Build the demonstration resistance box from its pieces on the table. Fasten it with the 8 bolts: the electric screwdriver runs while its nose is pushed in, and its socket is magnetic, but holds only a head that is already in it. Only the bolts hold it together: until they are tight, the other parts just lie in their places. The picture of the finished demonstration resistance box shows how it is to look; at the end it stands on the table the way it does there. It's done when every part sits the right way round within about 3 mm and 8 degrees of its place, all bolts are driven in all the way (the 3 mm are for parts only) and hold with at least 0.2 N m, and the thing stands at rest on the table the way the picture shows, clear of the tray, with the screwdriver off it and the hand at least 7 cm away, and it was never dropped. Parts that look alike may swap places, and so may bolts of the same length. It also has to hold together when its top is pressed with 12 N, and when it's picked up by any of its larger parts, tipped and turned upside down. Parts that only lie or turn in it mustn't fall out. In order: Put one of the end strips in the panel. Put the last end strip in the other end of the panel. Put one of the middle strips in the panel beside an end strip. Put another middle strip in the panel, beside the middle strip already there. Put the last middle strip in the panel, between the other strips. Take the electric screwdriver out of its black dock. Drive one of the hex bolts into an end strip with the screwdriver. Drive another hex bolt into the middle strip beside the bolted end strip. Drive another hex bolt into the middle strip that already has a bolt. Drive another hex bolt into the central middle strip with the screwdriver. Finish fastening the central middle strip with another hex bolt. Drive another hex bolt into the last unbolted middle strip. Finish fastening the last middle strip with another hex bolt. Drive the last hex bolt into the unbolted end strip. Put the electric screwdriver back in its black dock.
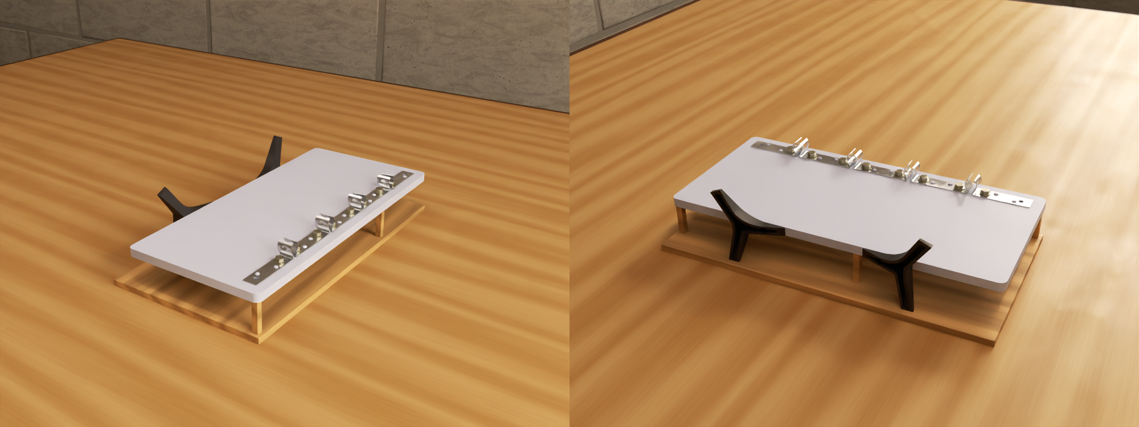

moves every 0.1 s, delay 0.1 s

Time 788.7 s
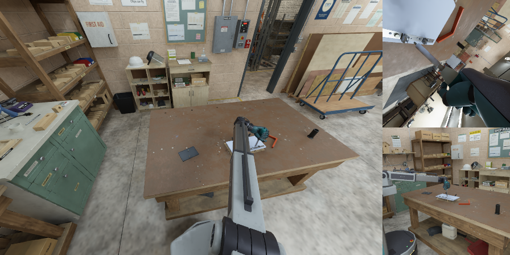C542 R633671405542511410588522543000t536565601i519531574m505528574r491526568l480527568e582652414

R498506501i502500495
R498508500
R499508500
R499507500
R500504500i501499495r500501494
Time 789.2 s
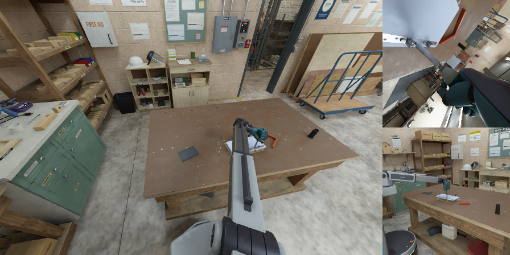C542 R633675405542510410588522543000t536565601i520532574m505528574r491526568l480527568e581655415

R500502500
hold
R499500501
hold
Ri500499495
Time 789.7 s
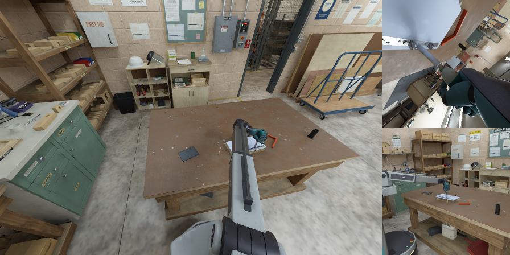C542 R633676405542511410588522543000t536565601i520532574m505528574r492526568l480527568e581656415

hold
Rt498503499
hold
Rr501500493
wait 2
Rt498502499
hold
R500501500r500500494
R500504500i501498495
R500505499
R500506499r499500493
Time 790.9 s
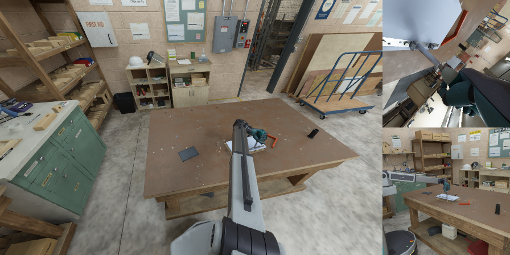C542 R633677405542511410588522543000t536565602i519531574m505528574r492526568l480527568e581657414

R500506500
hold
R500504500
R500504500499500499500
Ri501499495
